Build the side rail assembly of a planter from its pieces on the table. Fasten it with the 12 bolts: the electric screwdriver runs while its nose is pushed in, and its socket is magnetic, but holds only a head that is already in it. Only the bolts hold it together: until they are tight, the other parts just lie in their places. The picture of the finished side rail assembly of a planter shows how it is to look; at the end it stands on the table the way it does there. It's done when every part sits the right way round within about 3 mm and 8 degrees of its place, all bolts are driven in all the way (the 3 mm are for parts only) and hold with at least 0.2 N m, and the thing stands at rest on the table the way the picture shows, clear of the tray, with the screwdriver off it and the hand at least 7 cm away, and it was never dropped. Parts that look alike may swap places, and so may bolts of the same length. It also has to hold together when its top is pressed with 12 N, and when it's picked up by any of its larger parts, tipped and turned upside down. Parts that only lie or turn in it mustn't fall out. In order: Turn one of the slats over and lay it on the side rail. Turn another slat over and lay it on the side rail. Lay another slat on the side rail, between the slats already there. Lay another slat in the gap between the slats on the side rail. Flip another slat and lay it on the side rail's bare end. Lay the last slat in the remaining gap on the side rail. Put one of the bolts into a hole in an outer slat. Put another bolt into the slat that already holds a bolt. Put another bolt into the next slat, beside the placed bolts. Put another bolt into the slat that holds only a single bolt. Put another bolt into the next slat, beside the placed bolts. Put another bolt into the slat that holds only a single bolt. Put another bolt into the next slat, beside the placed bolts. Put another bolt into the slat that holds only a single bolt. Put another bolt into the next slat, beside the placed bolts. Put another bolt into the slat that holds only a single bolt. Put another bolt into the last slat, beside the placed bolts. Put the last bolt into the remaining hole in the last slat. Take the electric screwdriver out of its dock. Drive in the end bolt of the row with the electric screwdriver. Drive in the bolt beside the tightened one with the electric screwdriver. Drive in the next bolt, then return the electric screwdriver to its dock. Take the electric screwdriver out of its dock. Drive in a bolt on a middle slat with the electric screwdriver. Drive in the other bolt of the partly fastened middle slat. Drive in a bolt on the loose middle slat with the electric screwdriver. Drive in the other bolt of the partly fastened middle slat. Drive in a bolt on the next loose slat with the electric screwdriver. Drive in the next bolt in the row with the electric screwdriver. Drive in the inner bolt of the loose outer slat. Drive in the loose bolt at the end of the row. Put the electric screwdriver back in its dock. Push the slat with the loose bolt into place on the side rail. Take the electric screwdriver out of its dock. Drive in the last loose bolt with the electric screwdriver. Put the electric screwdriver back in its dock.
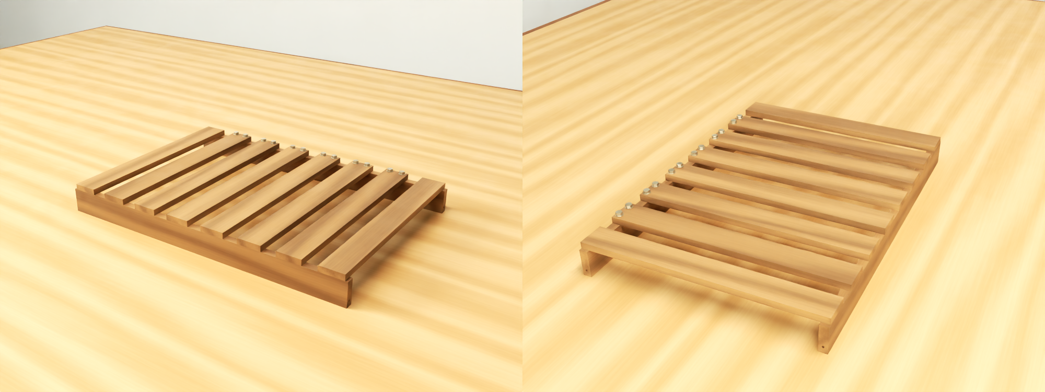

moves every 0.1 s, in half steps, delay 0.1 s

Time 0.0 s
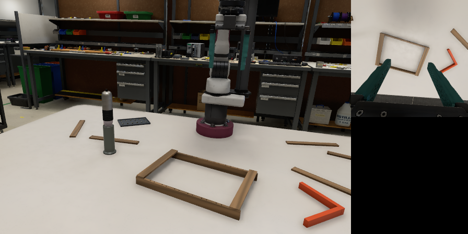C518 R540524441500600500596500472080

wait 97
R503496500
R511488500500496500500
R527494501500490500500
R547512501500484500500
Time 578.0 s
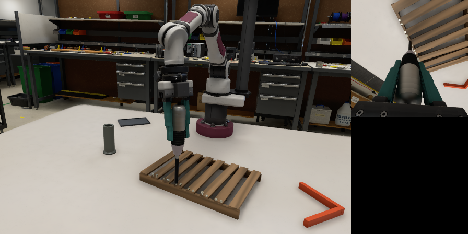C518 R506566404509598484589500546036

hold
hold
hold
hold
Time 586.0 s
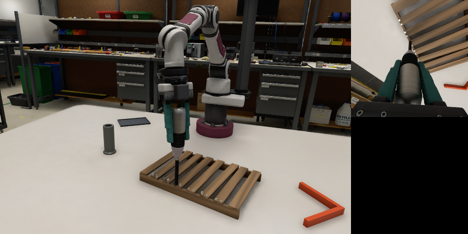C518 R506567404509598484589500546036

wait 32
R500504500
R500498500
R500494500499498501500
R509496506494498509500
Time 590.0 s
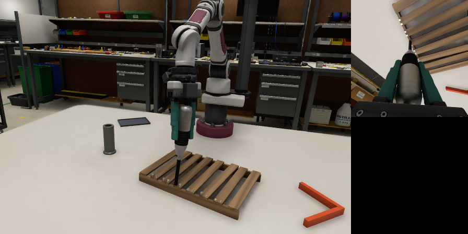C518 R510567406496597476587516546036

R523500514489500520500
R520502511493500513500
R516500510497500509500
R507492504
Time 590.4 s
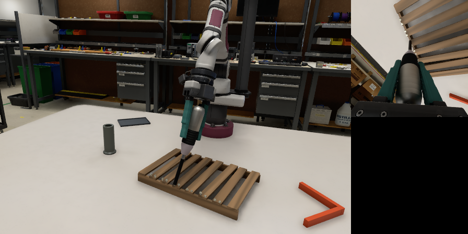C518 R515567409481593467584532544036

R499486499501500496500
R486480492508500486500
R477476483512500479500
R477480478514502477500
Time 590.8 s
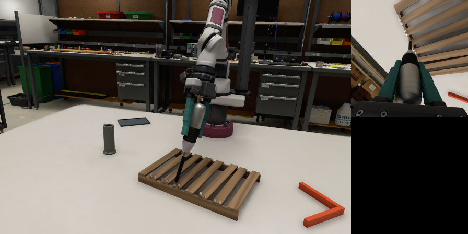C518 R513564407490596473587522545036

R480488475512502479500
R484496473510502481500
R487504476507502484500
R490502482505502489500
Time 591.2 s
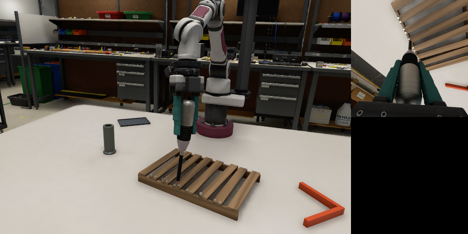C518 R509563402504598482589504545035

R494500486504500493500
R496500493500500497500
R499498499
hold
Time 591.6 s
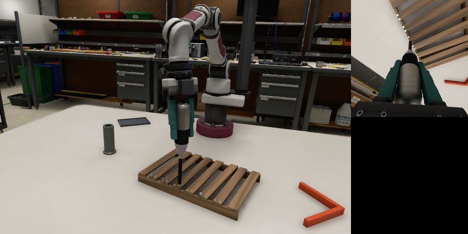C518 R508563400508598484589500545036

hold
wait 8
R499498501
R497500503
R497500503
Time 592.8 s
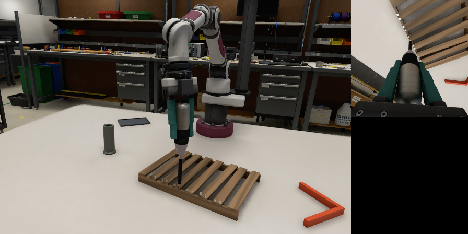C518 R508563400508598484589500545036

R497500503
hold
R500500500
R501502499
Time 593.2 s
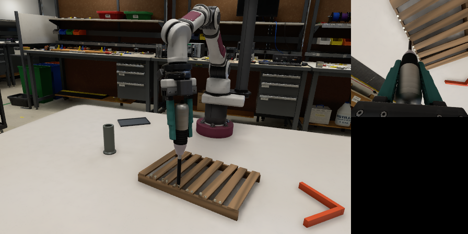C518 R508564401508598484589500545036

R501502499
R500502500
R500500500
hold
